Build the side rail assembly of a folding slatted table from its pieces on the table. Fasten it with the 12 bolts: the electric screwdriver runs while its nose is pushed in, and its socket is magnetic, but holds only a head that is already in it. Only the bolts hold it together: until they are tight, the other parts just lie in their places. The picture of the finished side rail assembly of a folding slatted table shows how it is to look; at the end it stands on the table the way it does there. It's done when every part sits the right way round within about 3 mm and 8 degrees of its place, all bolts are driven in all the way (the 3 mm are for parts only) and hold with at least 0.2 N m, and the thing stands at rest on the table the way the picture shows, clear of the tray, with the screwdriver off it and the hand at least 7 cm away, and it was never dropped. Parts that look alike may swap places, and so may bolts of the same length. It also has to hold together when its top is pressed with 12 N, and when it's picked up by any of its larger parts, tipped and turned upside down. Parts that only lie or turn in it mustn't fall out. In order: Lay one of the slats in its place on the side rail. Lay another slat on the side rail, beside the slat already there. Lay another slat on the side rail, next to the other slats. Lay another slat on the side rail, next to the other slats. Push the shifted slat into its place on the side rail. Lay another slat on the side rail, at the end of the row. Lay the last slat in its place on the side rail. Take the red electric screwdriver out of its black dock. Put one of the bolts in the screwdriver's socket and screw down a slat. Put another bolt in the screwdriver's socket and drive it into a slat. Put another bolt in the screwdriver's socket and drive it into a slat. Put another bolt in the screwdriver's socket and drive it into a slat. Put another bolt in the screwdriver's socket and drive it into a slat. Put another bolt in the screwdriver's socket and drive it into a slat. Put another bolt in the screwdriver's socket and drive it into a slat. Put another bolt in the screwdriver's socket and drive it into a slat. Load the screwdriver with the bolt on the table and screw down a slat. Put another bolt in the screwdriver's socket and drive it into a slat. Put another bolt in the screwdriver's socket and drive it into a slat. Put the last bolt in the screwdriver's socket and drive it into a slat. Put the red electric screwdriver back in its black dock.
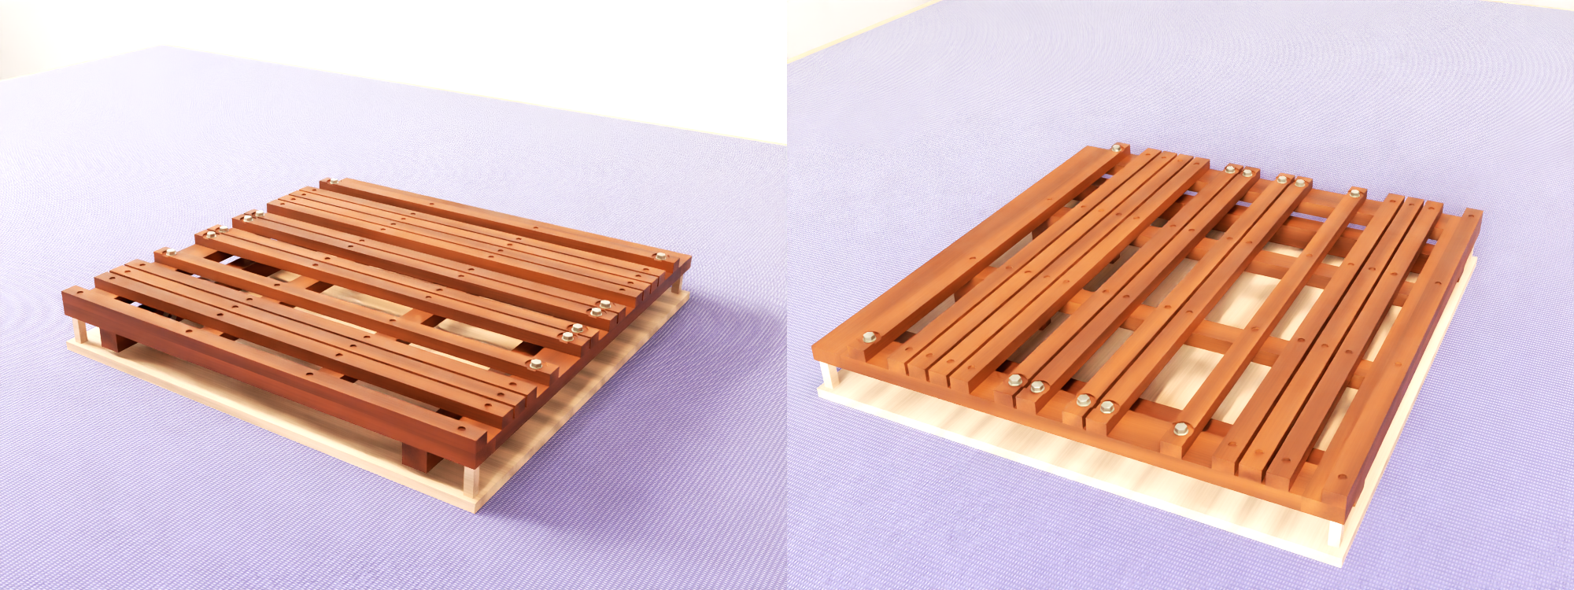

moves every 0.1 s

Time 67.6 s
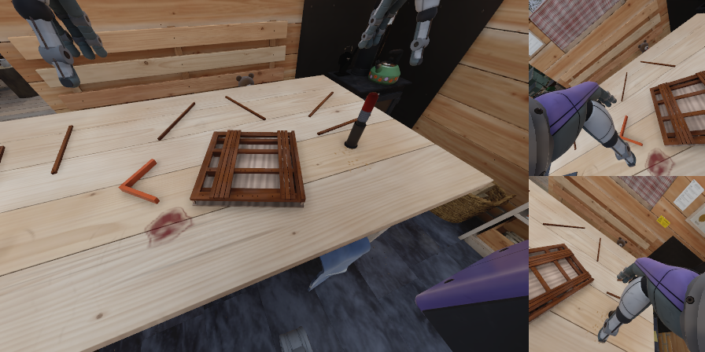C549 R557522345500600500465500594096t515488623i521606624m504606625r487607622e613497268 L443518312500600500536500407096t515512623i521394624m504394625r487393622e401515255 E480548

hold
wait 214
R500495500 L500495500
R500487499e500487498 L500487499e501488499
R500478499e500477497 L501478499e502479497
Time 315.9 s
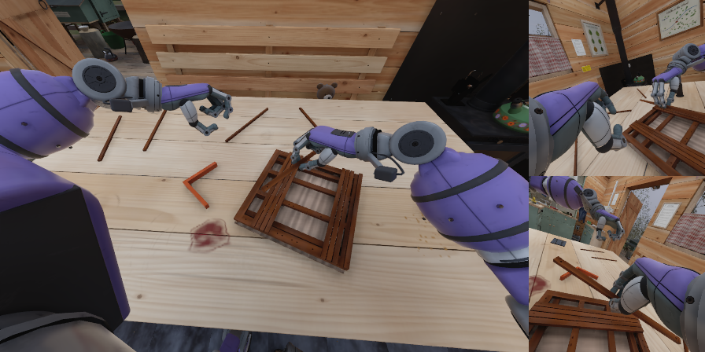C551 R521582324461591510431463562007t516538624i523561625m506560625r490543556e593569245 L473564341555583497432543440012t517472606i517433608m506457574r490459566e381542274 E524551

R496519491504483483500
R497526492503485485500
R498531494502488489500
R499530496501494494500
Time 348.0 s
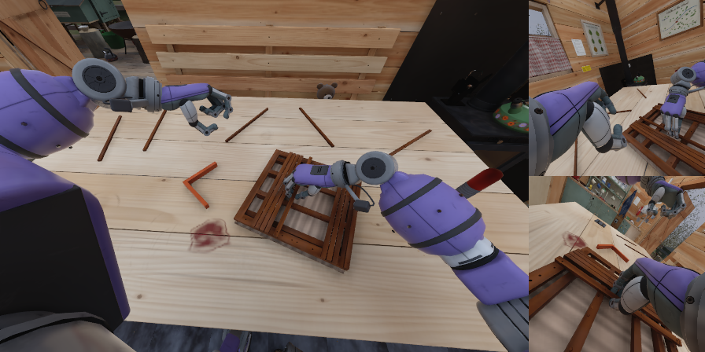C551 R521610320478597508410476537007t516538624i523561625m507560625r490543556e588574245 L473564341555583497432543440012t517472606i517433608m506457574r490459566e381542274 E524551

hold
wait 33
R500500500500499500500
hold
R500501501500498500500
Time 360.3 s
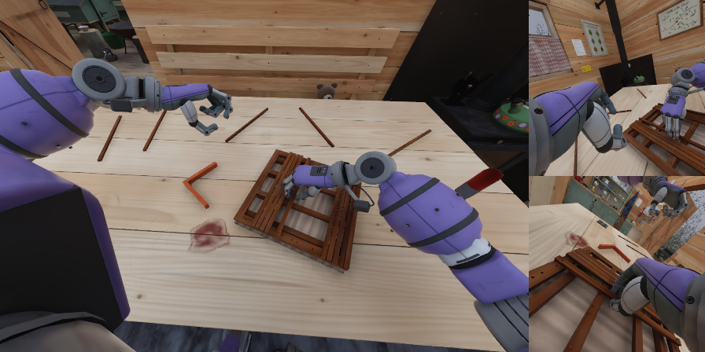C551 R521611320477597508409476535010t516537623i523563625m507561625r490543556e588574245 L473564341555583497432543440012t517472606i517433608m506457574r490459566e381542274 E524551

R501498500
R500497500t500497500i499500500m500501500r500500501
R500494500t500497501i500499500r500499505
R500489500t500496501i501500500m500501501
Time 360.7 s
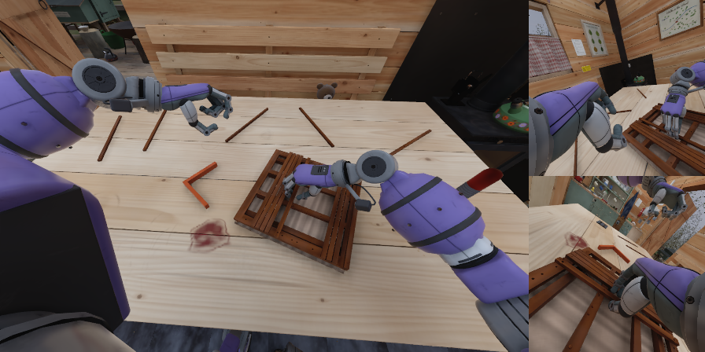C551 R521609320477597508409476535015t516534624i523564626m507563625r490543557e588574245 L473564341555583497432543440012t517472606i517433608m506457574r490459566e381542274 E524551

R501484500r500499505
R502482499t500496500i500502500m499502500r500499505
R502483499r500499505e506491502
R501486500i500501500r500499504
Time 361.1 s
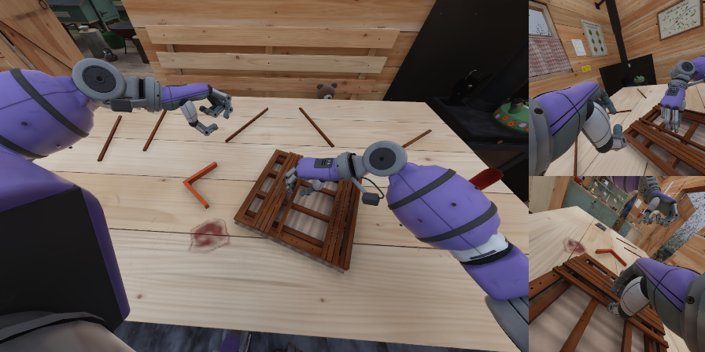C551 R522603320478597508409476535020t515530624i524565626m506564625r490541563e590571246 L473564341555583497432543440012t517472606i517433608m506457574r490459566e381542274 E524551

R500492500
hold
R500500500
hold
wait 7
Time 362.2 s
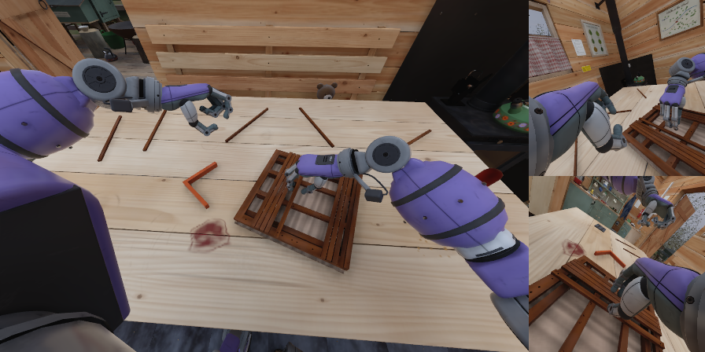C551 R522600320477597508409476535022t515528624i524565626m506565625r490540566e590570246 L473564341555583497432543440012t517472606i517433608m506457574r490459566e381542274 E524551

hold
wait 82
R500492500
R501481501
R511471497500504501500
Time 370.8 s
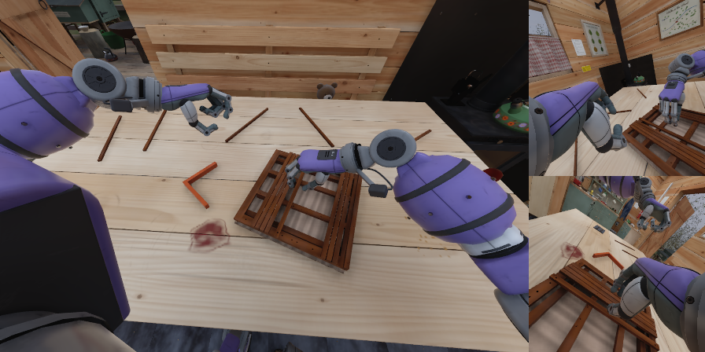C551 R522595320477597508409476535022t515528624i524565626m506565625r490540566e591569247 L473564341555583497432543440012t517472606i517433608m506457574r490459566e381542274 E524551

R524467490501510503500
R537470483501515505500
R546477478501518506500
R549483477500520507500e531489445
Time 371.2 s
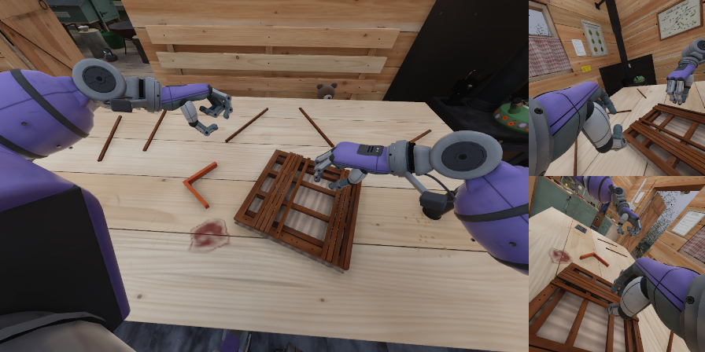C551 R538584313473595516422469554022t515528624i524565626m506565625r490540566e602565234 L473564341556583497432543440012t517472606i517433608m506457574r490459566e381542274 E524551

R550484477500520508500
R550484477500520508500
R549486477500520508500
R549486477499519509500
